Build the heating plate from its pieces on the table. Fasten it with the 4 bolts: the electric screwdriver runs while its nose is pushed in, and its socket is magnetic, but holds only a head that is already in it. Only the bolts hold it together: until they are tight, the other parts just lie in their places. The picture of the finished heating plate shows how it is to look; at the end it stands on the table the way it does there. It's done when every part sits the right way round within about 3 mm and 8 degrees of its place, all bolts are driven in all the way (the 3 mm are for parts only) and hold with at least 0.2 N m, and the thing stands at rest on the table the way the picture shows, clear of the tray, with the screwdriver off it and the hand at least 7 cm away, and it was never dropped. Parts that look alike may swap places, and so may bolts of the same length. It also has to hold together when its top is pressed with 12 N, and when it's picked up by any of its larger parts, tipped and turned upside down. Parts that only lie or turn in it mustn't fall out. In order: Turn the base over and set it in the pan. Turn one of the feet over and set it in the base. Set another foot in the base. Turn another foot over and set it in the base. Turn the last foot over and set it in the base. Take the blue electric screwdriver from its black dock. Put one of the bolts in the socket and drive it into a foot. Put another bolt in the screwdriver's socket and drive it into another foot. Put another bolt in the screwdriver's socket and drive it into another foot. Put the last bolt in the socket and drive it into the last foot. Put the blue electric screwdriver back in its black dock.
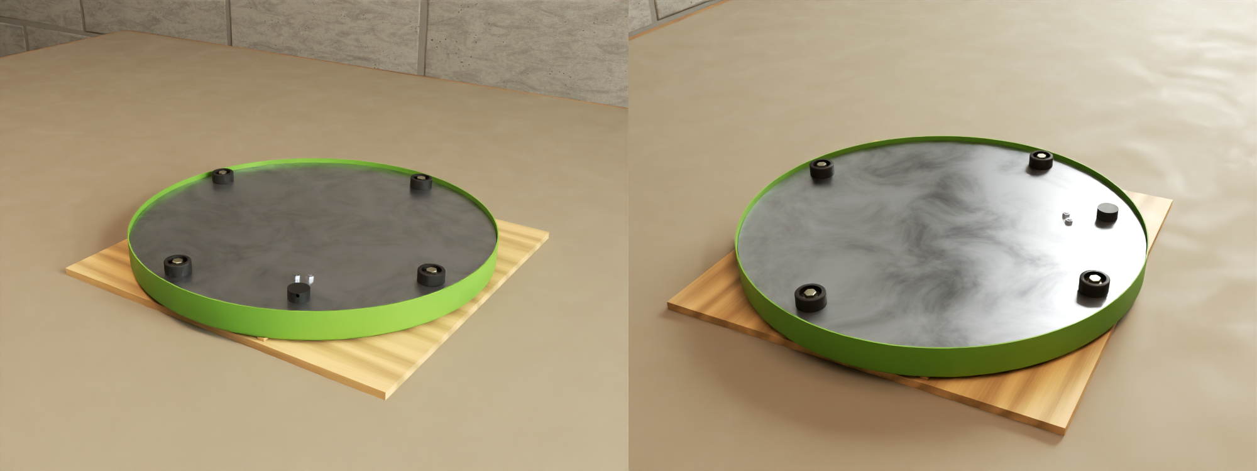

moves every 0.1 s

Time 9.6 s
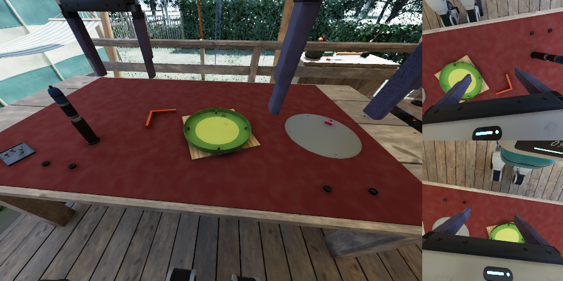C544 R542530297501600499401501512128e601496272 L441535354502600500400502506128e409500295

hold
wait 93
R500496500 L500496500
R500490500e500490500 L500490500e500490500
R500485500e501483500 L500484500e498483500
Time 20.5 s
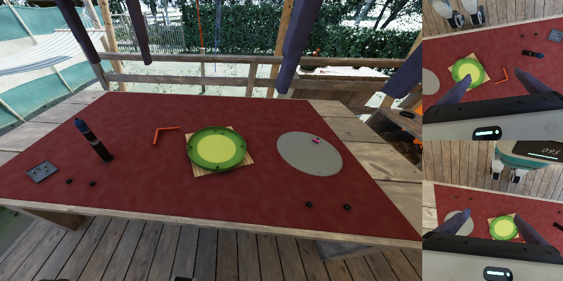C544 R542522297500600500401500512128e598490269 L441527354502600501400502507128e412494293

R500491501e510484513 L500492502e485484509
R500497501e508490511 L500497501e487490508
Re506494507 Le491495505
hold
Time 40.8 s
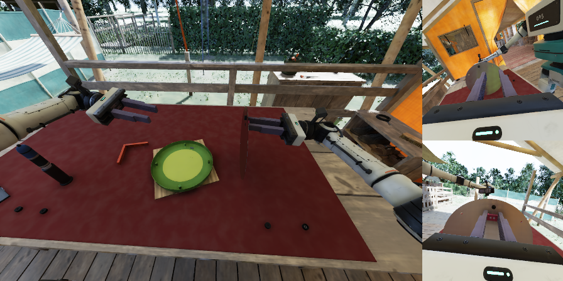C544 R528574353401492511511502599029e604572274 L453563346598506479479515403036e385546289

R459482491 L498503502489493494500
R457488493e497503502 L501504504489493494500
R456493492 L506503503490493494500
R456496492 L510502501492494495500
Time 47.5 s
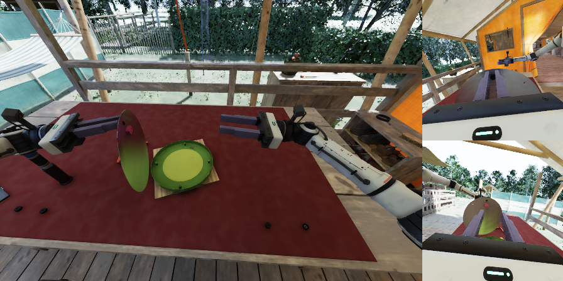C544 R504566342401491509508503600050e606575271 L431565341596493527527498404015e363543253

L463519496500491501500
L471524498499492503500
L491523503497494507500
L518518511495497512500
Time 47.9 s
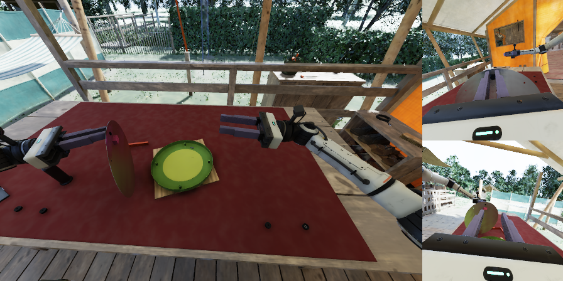C544 R504566342401491509508503600050e606575271 L417576340592499540540498408015e362542248

L537512515494500514500
L542510516493500515500
L540511517493500516500
L539513517493500515500
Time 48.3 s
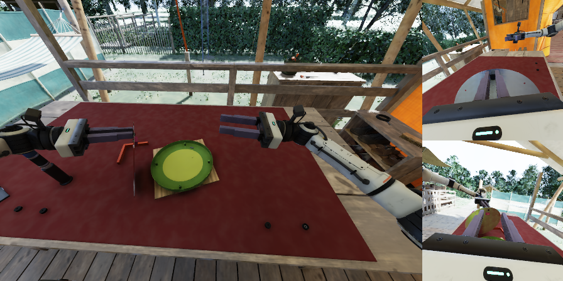C544 R504566342401491509508503600050e605575271 L434582347588526539541498409015e363542252

L538515516494500515500e507500524
L538517515494500515500
L536520516494500516500
L535524516493499516500e516497537
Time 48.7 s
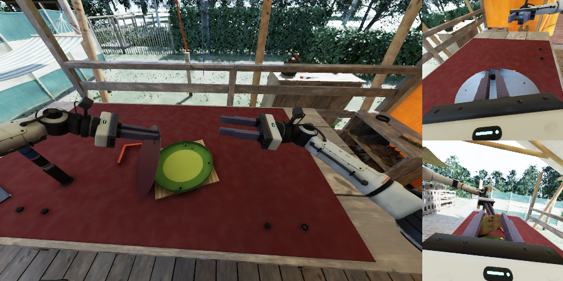C544 R504568342401491509508503600050e605576271 L450592354578552534541499409015e367544265

L533526515494499516500
L531528512494500516500
L528530511493500516500
L525533510493500516500
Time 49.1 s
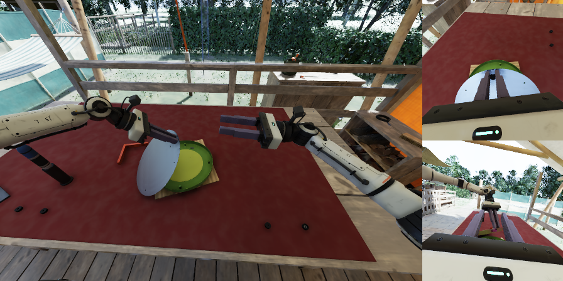C544 R504567342401491509508503600050e605575271 L463604360562573528541500409015e378540283

L523534510494499514500e534493535
Re501500501 L521531509496499511500
L519527507497500508500e528501523
L516524506498500505500
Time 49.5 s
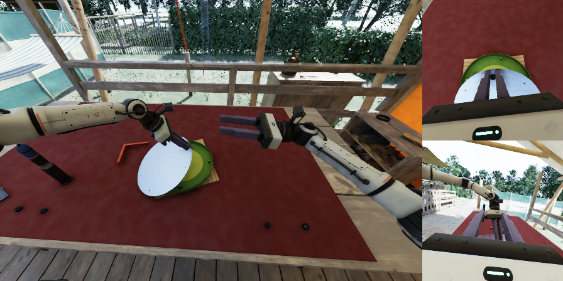C544 R504566341401491508508503600050e606575271 L472618364547586522542500409015e393538297

L515518508499500503500
L514520506499500502500
L514520506500500502500
L513518506500500502500
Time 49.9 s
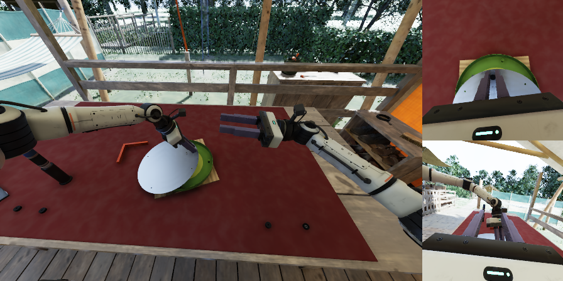C544 R504566342401491509508503600050e606574271 L478626367543588520542501409015e402541302

L510512504
L504505501500500501500
hold
hold
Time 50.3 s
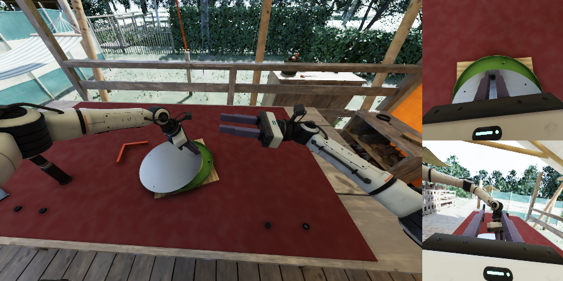C544 R504566342401491509508503600050e606574271 L481630368541589520542501409015e406543304

hold
L500499500
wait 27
L504501502
L511503505
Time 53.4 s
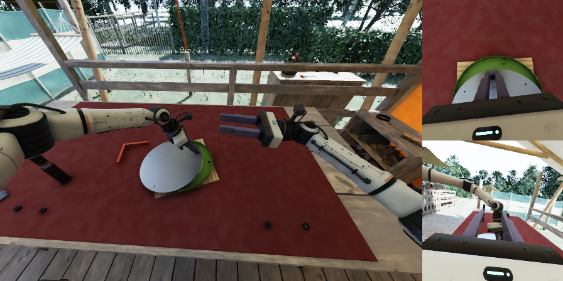C544 R504566342401491509508503600050e606574271 L482630368541589520542501409015e407543304

L517505506
L518506507
L518506508
L518505508
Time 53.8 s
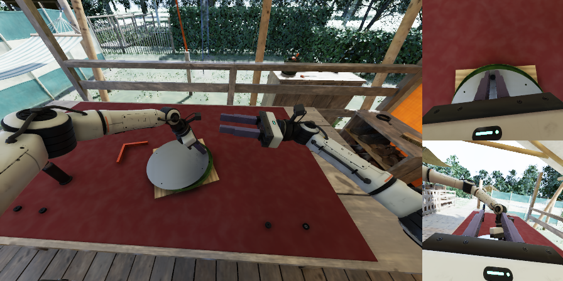C544 R504566342401491509508503600050e606574271 L490634372541589519541501409015e415546307

L513504512500495499500
L505503517501489499500
L496502520501483500500
L489500521500479500500
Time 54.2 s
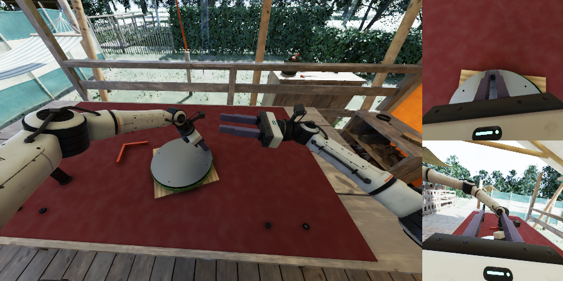C544 R504566342401491509508503600050e606574271 L492635379537589528558501419015e421547308

L485499520500478499500
L482499517500479500500
L484500511499485501500
L488501504499493502500
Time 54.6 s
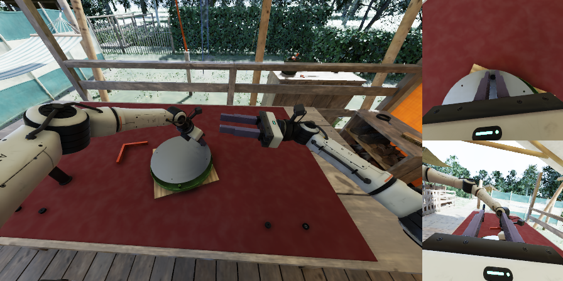C544 R504566342401491509508503600050e605574271 L488634386531588536576500435016e423545309

hold
L492501497
hold
hold
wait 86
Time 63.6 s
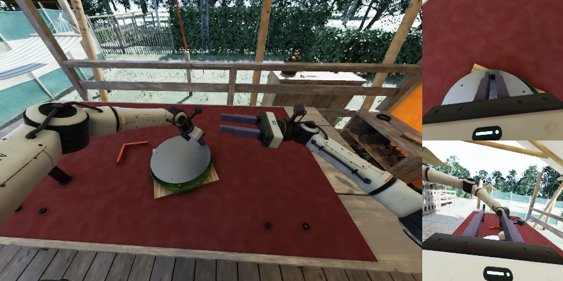C544 R504566342401491509508503600050e606574271 L488634386530588537577501436015e423544309

L495502496499501501500
L499502494498503501500
L503501492498504501500
L506500490499505501500
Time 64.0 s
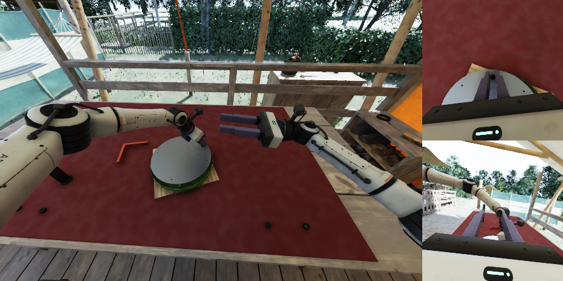C544 R504566342401491509508503600050e606574271 L489635385531589535575500434015e423545309

L507499489499505500500
L507498490499505500500
L507498489500505500500
L507499488500505499500
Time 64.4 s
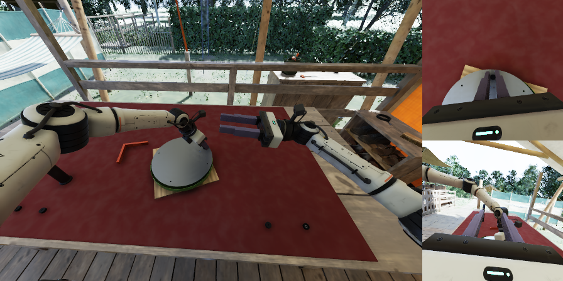C544 R504566342401491509508503600050e606574271 L492635379533589532569501428015e422544309

L506499488499505499500e497496499
L505500488499505500500
L504500490500504500500
hold
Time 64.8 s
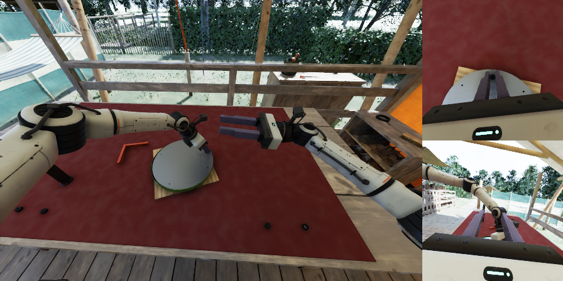C544 R504567342401491509508503600050e605575271 L494637375535589530564500423015e421545309

hold
hold
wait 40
L499500499
L498502499
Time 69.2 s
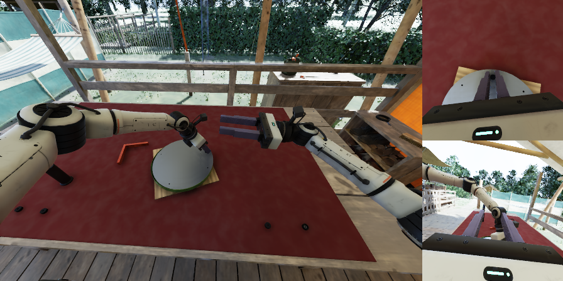C544 R504567342401491509508503600050e605575271 L494637375535589530564500423015e421544309

L497505498500500500500
L496506499
L497506499
L497507499
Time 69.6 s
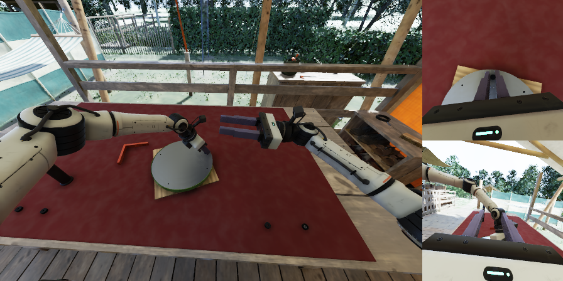C544 R504567342401491509508503600050e605575271 L493638375536588530564500423015e420546309

L498507499500500501500
hold
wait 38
L498505499
L498503499
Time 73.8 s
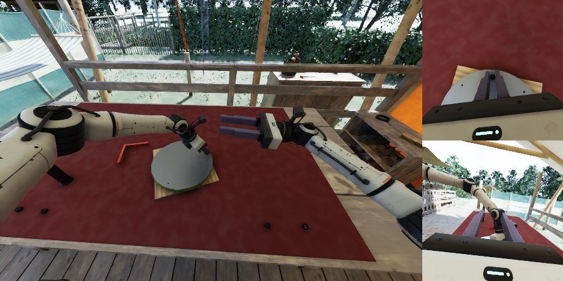C544 R504567342401491509508503600050e605575271 L493638375536588531564500423015e420546309

L498500499
L498498499499500501500
L498498499
L498497500
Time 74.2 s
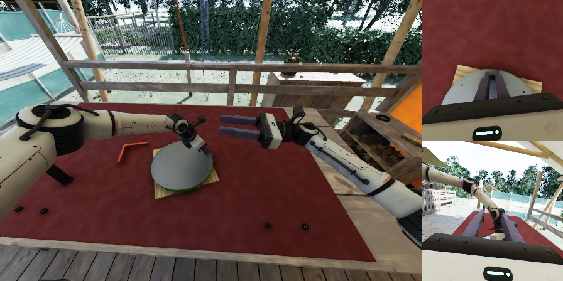C544 R504567342401491509508503600050e605575271 L493638375535589530564500423015e420545308

hold
L498500500
L497503499
L498504499
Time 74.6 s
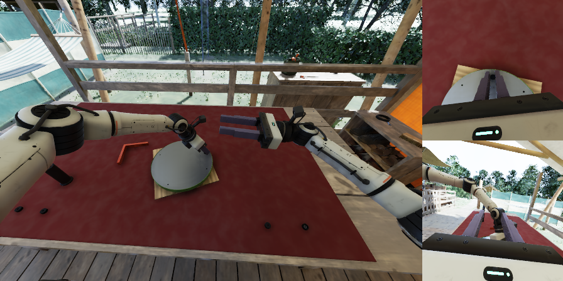C544 R504567342401491509508503600050e605575271 L493638375535589530564500423015e420545308

L498504499
L498504499500500501500
L498503500
hold
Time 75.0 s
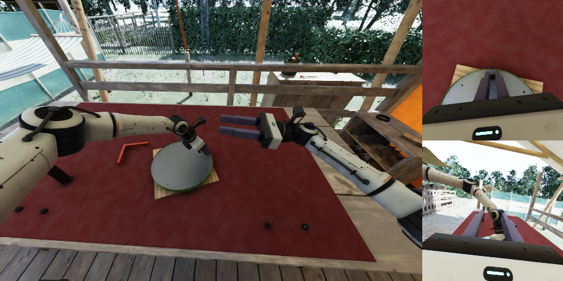C544 R504567342401491509508503600050e605575271 L493640375535589530564501424015e420546308

L497501499
hold
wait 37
L497501502500498501500
L496500507500494501500
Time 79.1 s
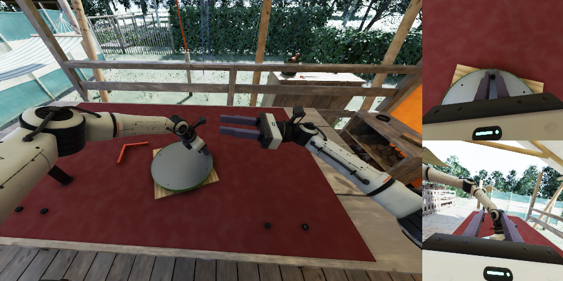C544 R504567342401491509508503600050e605575271 L493640375534589531566501425015e421546309

L494500511500490501500
L492499512500489500500
L492499512501489500500
L492499511501489500500
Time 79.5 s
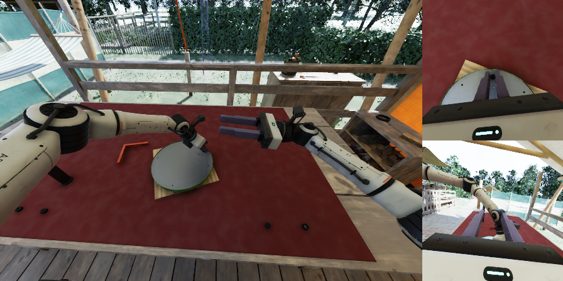C544 R504567342401491509508503600050e605575271 L490640380528589536578501437015e423544309

L492500510500490500500
L491500509500490500500
L491500509500490501500
L492500508500492501500
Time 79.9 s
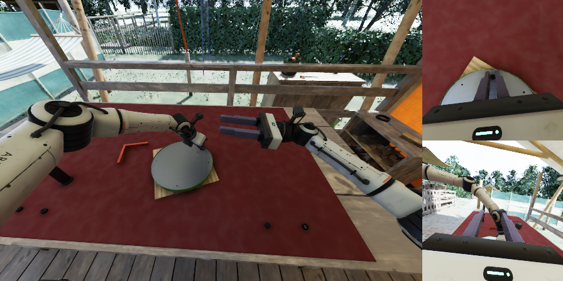C544 R504567342401491509508503600050e605575271 L487640384522589540586501450015e425544310

L493499506501494500500
L494499505501495500500
L496499503500496500500
hold
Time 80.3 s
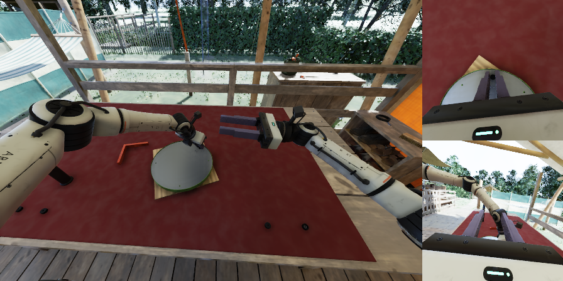C544 R504567342401491509508503600050e605575271 L485640386520589542590501456015e426543310

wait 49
L500500500
L501500499500501501500
hold
L501501499500501500500
hold
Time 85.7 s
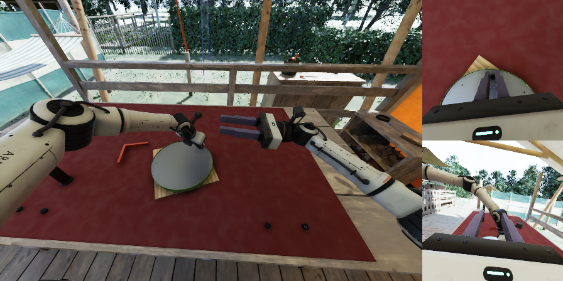C544 R504567342401491509508503600050e605575271 L485640386520589542590501455015e426543310

L500501499500501500500
hold
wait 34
L500501499500500500514
hold
